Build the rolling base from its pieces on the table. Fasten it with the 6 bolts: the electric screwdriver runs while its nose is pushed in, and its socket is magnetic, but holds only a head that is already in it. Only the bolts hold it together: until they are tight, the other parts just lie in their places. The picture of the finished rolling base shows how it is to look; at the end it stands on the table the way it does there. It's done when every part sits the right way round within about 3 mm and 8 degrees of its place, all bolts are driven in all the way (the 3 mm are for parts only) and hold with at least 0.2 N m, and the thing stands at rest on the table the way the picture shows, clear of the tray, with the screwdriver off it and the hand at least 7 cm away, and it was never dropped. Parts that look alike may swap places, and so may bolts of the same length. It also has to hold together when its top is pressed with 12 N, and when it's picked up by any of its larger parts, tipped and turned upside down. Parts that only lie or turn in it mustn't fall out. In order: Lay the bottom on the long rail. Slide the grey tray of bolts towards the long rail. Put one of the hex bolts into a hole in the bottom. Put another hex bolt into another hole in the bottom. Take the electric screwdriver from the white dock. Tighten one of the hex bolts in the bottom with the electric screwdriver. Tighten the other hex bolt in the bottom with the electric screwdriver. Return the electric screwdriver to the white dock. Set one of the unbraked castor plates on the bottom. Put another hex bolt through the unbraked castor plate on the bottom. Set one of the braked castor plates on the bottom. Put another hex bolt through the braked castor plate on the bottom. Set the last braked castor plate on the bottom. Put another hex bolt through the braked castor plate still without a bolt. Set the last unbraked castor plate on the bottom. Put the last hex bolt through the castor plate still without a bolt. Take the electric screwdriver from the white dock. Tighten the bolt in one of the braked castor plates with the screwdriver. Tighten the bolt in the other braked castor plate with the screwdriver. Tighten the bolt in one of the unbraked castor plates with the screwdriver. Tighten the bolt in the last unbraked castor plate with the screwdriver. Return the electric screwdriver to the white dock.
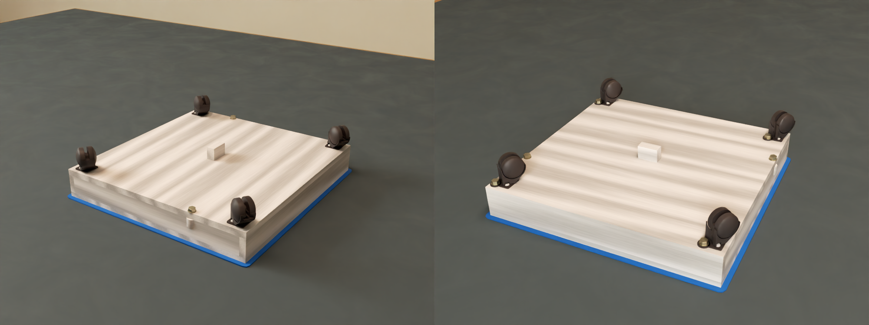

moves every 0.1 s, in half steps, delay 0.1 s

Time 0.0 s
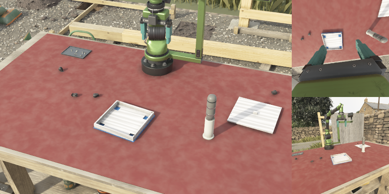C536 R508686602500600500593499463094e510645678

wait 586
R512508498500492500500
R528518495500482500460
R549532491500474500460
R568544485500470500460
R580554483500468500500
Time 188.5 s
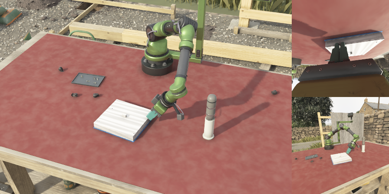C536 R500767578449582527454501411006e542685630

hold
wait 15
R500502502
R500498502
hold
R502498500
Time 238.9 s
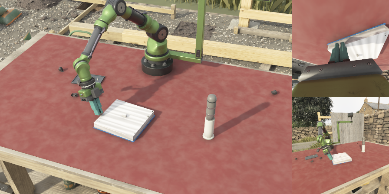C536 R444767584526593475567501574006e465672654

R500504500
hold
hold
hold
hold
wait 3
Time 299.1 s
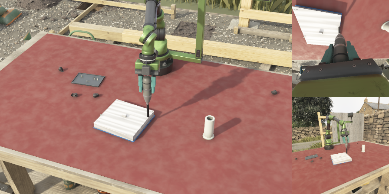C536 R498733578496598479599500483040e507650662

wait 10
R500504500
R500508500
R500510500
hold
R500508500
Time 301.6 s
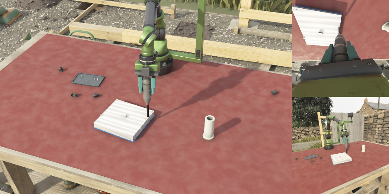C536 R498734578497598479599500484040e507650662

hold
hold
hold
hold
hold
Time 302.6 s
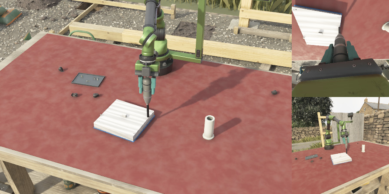C536 R498734578497598479599500484040e507650662

hold
hold
R500512500
hold
hold
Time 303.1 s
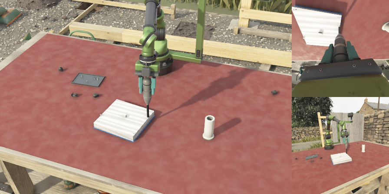C536 R498735578496598479599500484040e507650662

hold
hold
hold
R498512500
hold
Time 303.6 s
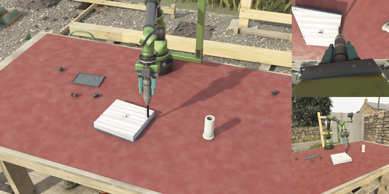C536 R498735578497598479599500484040e507650662

hold
R500512502
hold
R500512500
hold
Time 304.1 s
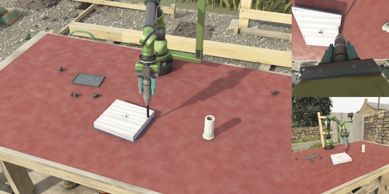C536 R498735578497598479599500484040e507650662

hold
hold
hold
R500512500
hold
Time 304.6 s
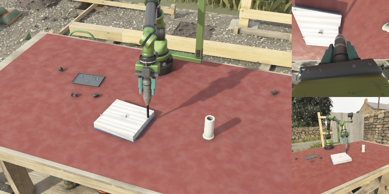C536 R498735578497598479599500484040e507650661

hold
hold
hold
hold
hold
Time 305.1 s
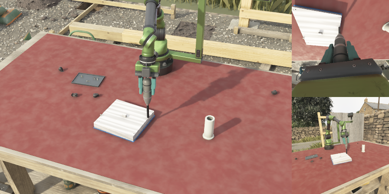C536 R498735578497598479599500485040e507650661

R498512500
hold
hold
R500510500
hold
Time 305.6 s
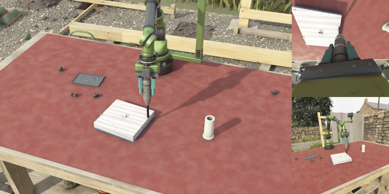C536 R498735578497598479599500484040e507650661

hold
hold
hold
hold
hold
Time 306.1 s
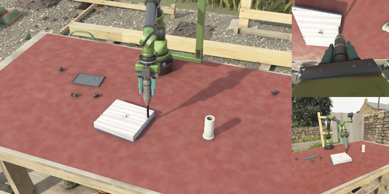C536 R498735578497598479599500484040e507650661

hold
hold
hold
hold
hold
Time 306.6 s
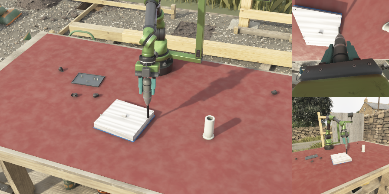C536 R498735578497598479599500484040e507650661

hold
hold
hold
hold
hold
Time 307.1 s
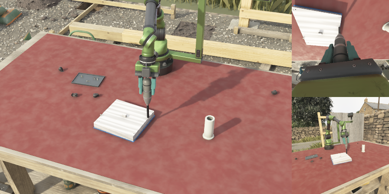C536 R498735578497598479599500484040e507650661

hold
hold
hold
hold
hold
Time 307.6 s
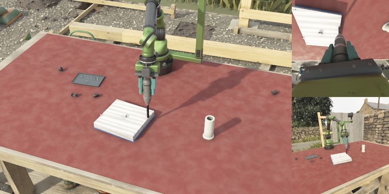C536 R498735578497598479599500484040e507650661

hold
hold
hold
hold
hold
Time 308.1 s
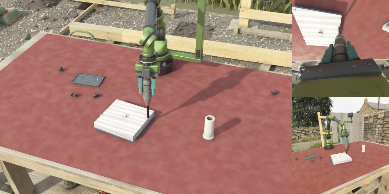C536 R498735578497598479599500484040e507650661

hold
hold
hold
hold
hold
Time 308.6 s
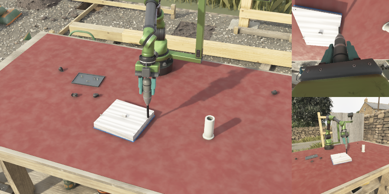C536 R498735578497598479599500484040e507650661

hold
hold
hold
hold
hold
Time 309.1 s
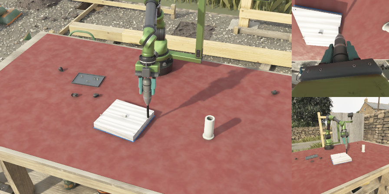C536 R498735578497598479599500484040e507650661

hold
hold
hold
hold
hold
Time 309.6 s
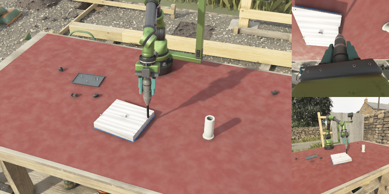C536 R498735578497598479599500484040e507650661

hold
hold
hold
hold
hold
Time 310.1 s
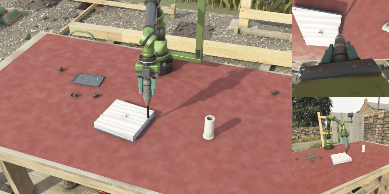C536 R498735578497598479599500484040e507650661

hold
hold
hold
hold
hold
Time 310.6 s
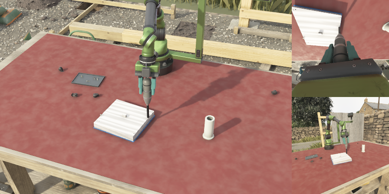C536 R498735578497598479599500484040e507650661

R500504502
R500496502
R500480500
R498464500
R482444501
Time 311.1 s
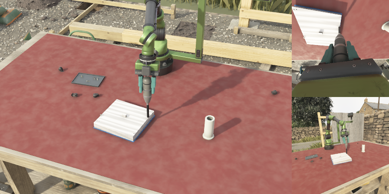C536 R498733578496598479599500483040e507650662

R462438501
R435450502
R411470505
R399484505
R397488505
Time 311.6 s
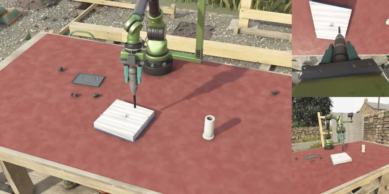C536 R481721579497598479599500484040e504649664

R395490506
R395492506
R399498505
R405506504
R433516503
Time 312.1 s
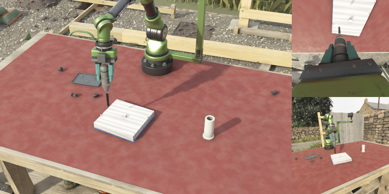C536 R453720581497598479599500484040e495653660

R466524502
R488516500
R496506501
hold
hold
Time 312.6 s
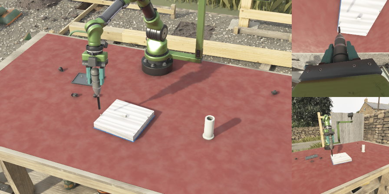C536 R445724581496598479599500484040e490656657

hold
hold
hold
hold
R500498500500500498500
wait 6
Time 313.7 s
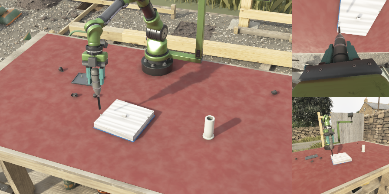C536 R445724581497598479599499484040e490656657

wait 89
R500498502
R500506510498496500500
R499512516496492499500
R498516513494490499500
R500514508494488499500
R499514506494488499500
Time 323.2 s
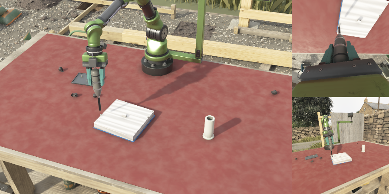C536 R445727584499597475599499490040e490654659

R497514507494488499500
R499512506494488499500
R499510506494490501500
R501508504496494501500
R500504500
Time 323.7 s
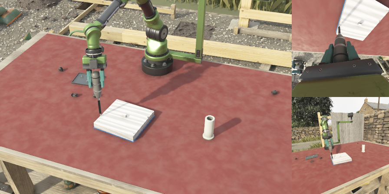C536 R445731585502595470600498500040e489654662

R500502500
R500502500
hold
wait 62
R500500500
R500502500
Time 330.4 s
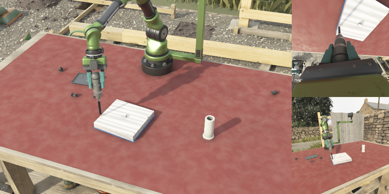C536 R445732585502595470600498501040e488654662

R500502500
R500502500
R500502500
hold
hold
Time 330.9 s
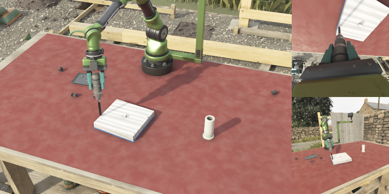C536 R445733585502595470600498501040e488654662

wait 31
R501498496502500502500
R502496489508500500500
R501496485511500502500
R503496483511500502500
R502498487509500502500
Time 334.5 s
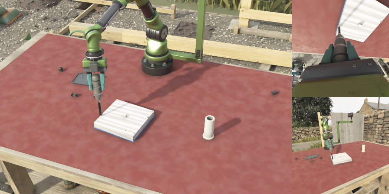C536 R445733583501597475600499501040e488655659

R501498494
R500500498498500500500
hold
hold
hold
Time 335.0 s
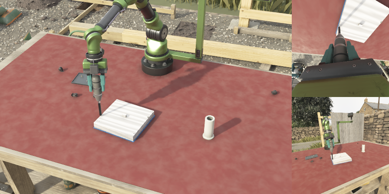C536 R446733582500598479600500501040e488657656

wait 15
R500498498
R500494498
R500494498498500498500
R498494498
R500496498
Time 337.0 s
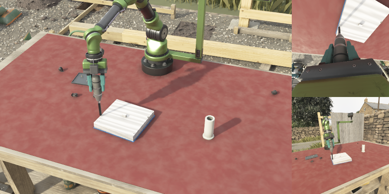C536 R445733582501598479600499501040e487657656

R500496498
R500498498
hold
R500500498
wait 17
R500498500
R500496500
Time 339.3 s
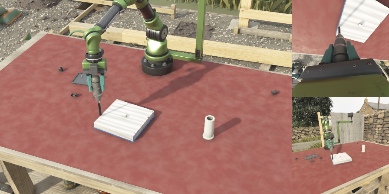C536 R445733582501598479600499501040e487657656

R500494498
R498494498500500498500
R498496498
hold
R500502500
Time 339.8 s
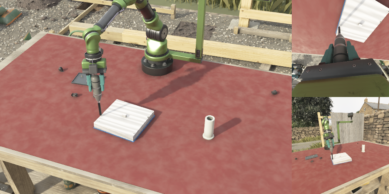C536 R445732581502598479600498501040e487657656

hold
R500502498
R500504498
hold
hold
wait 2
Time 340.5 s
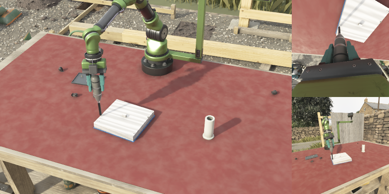C536 R445733581502598479600498501040e487658655

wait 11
R500502500498502500500
R500502500498512500500
R498500498498526500500
R498500498498536500500
R498500500498538500500
R498500500498536500500
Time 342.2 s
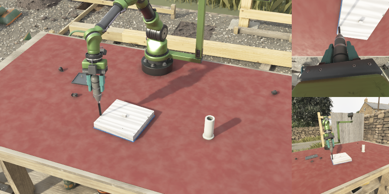C536 R445733582498598479599498483040e489657655

R498500500498536500500
R498500500498536500500
R498500500498534500500
R498500500498534500500
R498500500498536500500
